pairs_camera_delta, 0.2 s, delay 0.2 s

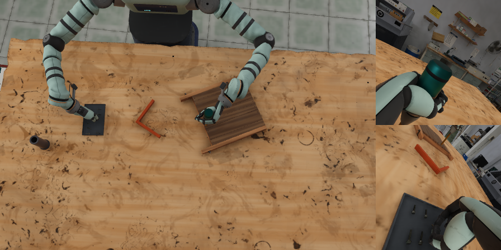R -433 -33 1507, 0 25 97, 87 48 -13, 0, tips 15 33 91, 16 44 91, 6 37 58. L 39 -31 1348, -97 14 19, -10 -98 19, 0, tips 15 -43 99, 20 -45 104, 5 -35 100. Base. Camera 1466, 1 -25 -97

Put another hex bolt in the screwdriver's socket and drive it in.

R: position x=-6 y=-2 z=+1 rotation rx=+0.0 ry=-4.4 rz=-16.9 grip=+1 thumb thumb_x=+0 thumb_y=+2 thumb_z=-1 index index_x=+1 index_y=-2 index_z=-2 middle middle_x=+0 middle_y=+0 middle_z=+0 | L: position x=+0 y=+2 z=+5 rotation rx=+0.3 ry=-0.7 rz=+0.2 thumb thumb_x=+9 thumb_y=-16 thumb_z=-10 index index_x=-4 index_y=+19 index_z=-9 middle middle_x=+0 middle_y=-1 middle_z=+1
